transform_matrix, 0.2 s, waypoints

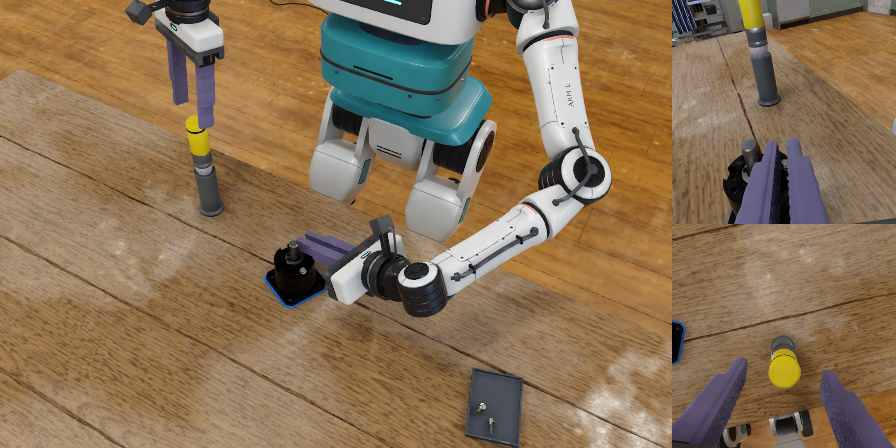R 423 -188 240, 11 -4 -99, -37 -93 0, 70. L 468 57 87, -26 -88 -39, -96 29 0, 8. Base. Camera 1085 457 945, -58 -33 -74, -49 87 0
right matrix: 0.922 -0.372 0.113 0.423 -0.369 -0.928 -0.041 -0.188 0.120 -0.004 -0.993 0.240; gripper: 0.070
left matrix: -0.111 -0.958 -0.264 0.468 -0.375 0.286 -0.882 0.057 0.920 0.001 -0.391 0.087; gripper: 0.008
base: 0.000 0.000 0.000

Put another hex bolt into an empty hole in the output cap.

right matrix: 0.922 -0.372 0.112 0.424 -0.369 -0.928 -0.041 -0.188 0.119 -0.004 -0.993 0.241
left matrix: -0.106 -0.958 -0.265 0.469 -0.354 0.285 -0.891 0.058 0.929 0.000 -0.370 0.085; gripper: 0.005
